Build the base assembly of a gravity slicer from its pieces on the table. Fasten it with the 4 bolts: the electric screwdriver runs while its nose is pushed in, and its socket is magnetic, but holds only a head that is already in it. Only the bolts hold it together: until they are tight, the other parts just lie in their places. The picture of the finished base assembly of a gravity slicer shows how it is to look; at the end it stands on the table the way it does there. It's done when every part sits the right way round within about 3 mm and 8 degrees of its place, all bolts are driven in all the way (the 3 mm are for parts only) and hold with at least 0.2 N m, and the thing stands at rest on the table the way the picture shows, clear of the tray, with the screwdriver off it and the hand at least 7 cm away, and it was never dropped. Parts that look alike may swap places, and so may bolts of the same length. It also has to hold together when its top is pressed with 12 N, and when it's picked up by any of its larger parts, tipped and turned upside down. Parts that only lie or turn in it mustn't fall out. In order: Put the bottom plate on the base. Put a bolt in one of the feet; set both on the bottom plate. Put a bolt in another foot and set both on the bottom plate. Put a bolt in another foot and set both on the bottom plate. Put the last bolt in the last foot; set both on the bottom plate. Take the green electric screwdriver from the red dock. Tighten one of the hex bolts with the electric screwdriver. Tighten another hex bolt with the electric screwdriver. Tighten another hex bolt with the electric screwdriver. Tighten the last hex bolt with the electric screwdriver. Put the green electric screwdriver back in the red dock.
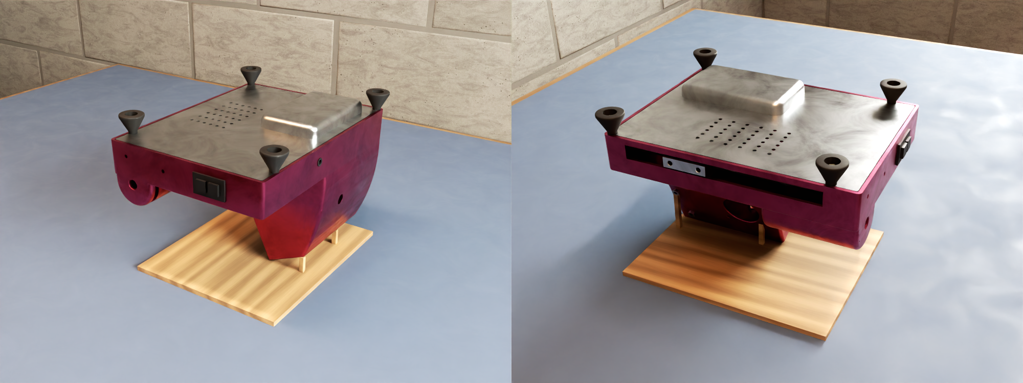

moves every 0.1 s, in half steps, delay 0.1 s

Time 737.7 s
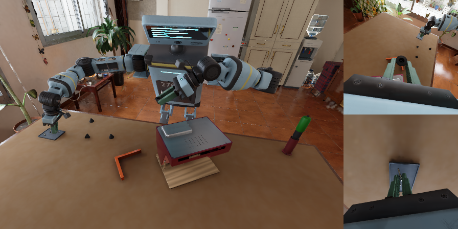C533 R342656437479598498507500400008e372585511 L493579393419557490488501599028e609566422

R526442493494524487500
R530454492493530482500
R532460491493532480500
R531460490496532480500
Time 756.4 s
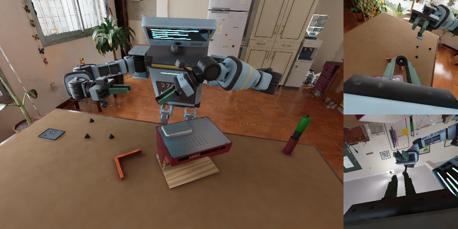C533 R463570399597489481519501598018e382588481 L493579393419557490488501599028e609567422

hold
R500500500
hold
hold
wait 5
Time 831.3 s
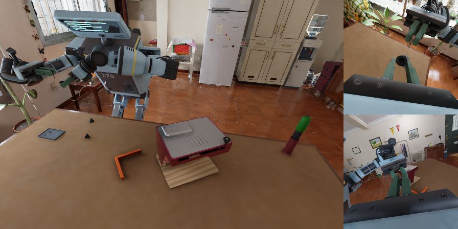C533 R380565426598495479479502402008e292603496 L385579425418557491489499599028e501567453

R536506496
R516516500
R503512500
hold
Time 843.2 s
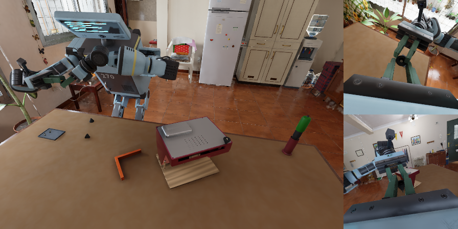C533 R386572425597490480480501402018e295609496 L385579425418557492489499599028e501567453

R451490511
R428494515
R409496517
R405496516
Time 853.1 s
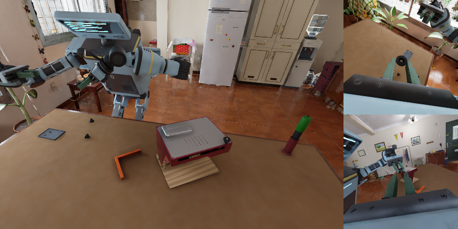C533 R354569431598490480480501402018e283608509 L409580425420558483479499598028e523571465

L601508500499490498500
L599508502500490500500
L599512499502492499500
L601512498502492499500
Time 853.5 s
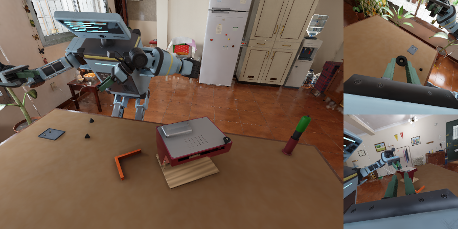C533 R354569431598490480480501402018e283608509 L431582424422558477471500596028e537574479

L601514498502492499500
L602514499500492500500
L602514502500492500500
L600512503500492500500
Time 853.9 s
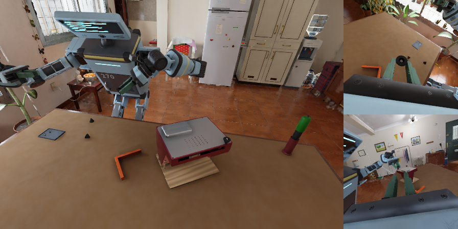C533 R354570431598490480480501402018e283608509 L453585424424559472465500594028e546577494

L598512503500492497500
L598512500500492497500
L598512497500492500500
L599512499500492500500
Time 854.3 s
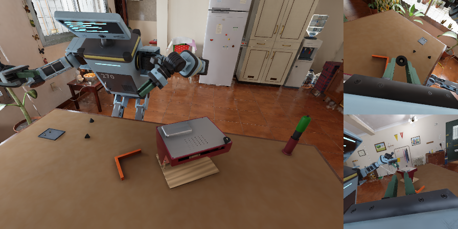C533 R354569431598490480480501402018e283608509 L475588424426559468460500592028e551578507

L601514500500492500500
L601516500500492500500
L599520499500492500500e506508534
Re497494503 L598520497500492500500
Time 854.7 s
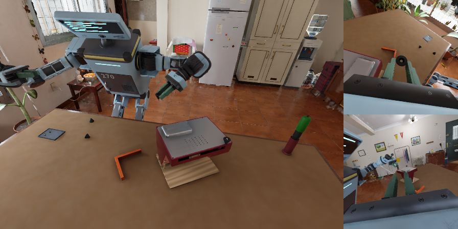C533 R354569431598490480480501402018e283608509 L496591423428559463454500589028e553579517

L599518499500490500500e504506526
L599520502500490500500
L599526502500490500500
L601524500500488500500
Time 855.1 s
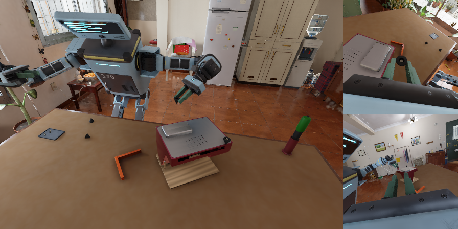C533 R354570431598490480480501402018e282608509 L518595423430558458449500586028e554580522

L597528499500488500500
L588532498500488500500
L575536499500488500500
L558536500500490500500e500508503
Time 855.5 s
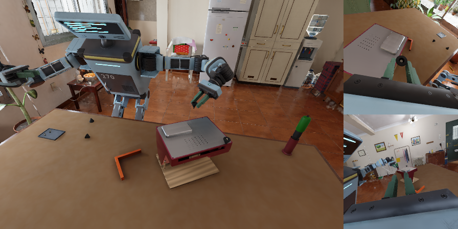C533 R354569431598490480480501402018e282608509 L538602423434558452441500581028e554580523

Re501496502 L541532502500492500500
L524526500e500506500
L511516498
hold
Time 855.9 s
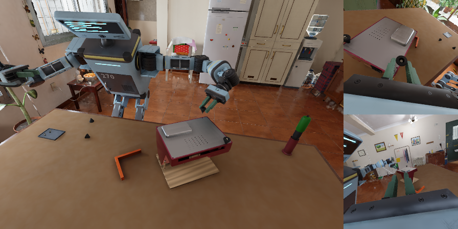C533 R354570431598490480480501402018e282608509 L546608423436558449438500578028e554581523

hold
hold
hold
hold
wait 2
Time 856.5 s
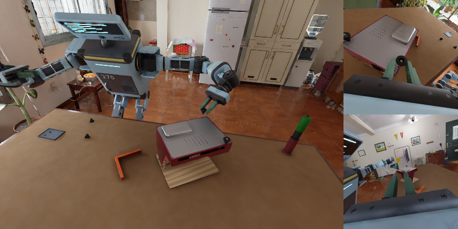C533 R354569431598490480480501402018e282608509 L546608423436558449438500578028e554581523

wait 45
L500504500
L499514498
L499520498
L499518498
L500516500
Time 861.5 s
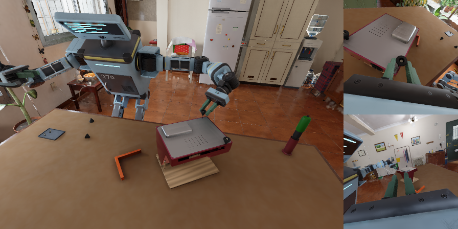C533 R354570431598490480480501402018e282608509 L546611422436558449438500578028e554581523

L502514499
L502512499
L500512497
hold
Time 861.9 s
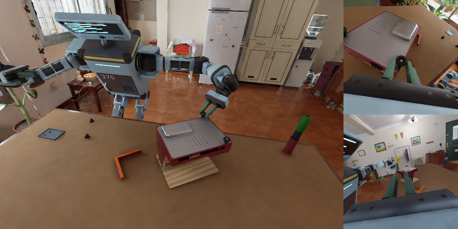C533 R354570431598490480480501402018e282608509 L546614422436558449438500578028e554581522

L502504499
hold
hold
hold
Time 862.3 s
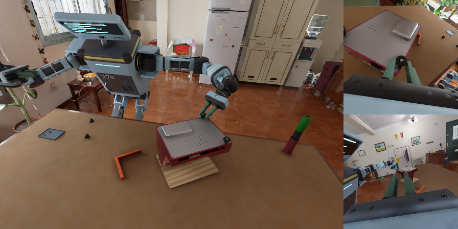C533 R354569431598490480480501402018e282608509 L546615422436558449438500578028e554581522

hold
hold
hold
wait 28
L500502500
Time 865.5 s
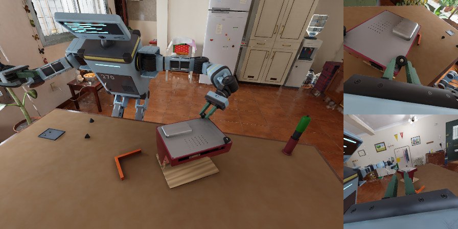C533 R354569431598490480480501402018e282608509 L546615422436558449438500578028e554581522

hold
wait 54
R501502502501500502500 L500502500500500500516
R507510505507500508500
R511518509512500514504 L503498503
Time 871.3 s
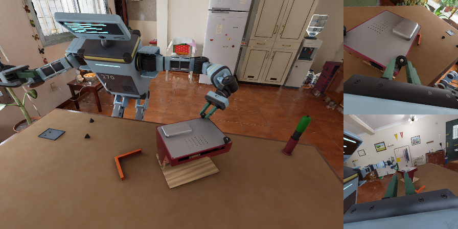C533 R355570432598493480480502402018e282607510 L546615422436558449438500578043e554581522

R512522514518500521500 L511486509
R512528516522500526500 L519472516
R514530519523500527500 L520454520
R517536523525502529504 L508442522503500503500
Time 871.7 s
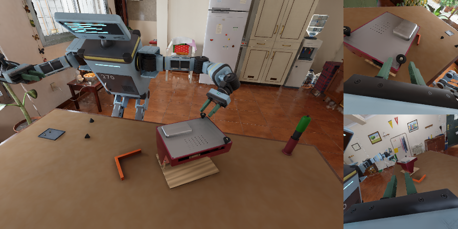C533 R358576435597512481479514403022e278601511 L549609425436558449438500578044e554581524

R518536524523504530500 L482440516511494509500
R517540525522504529503 L458444510518490518500
R518542527522506529500 L441452506522488523500
R519544528522508529504 L432460503524488524500e501502504
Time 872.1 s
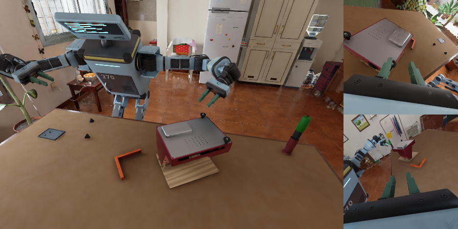C533 R362585440591536481471526408029e276594513 L542597428433556452434483573044e554579526

R519546531522508529500 L425464501527488525500
R519550531522508529503 L418466500527488525500
R519552531520510530500 L406468502527488525500
R520552533520510530503 L399470502525488523500
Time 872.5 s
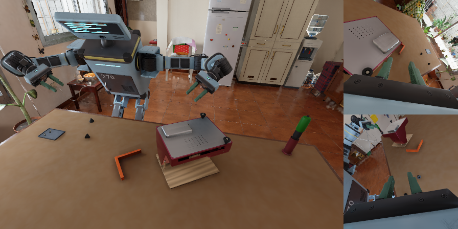C533 R366595447580557483459533415036e275589513 L524590428427553456433458561044e554579527

R523554536520510530500 L398472501525490520500
R523556536519512528504 L397476499525490520500
R522556534518514530500e511476482 L397478499525490520500e499502480
R519556534518514530500 L398478501524490519500
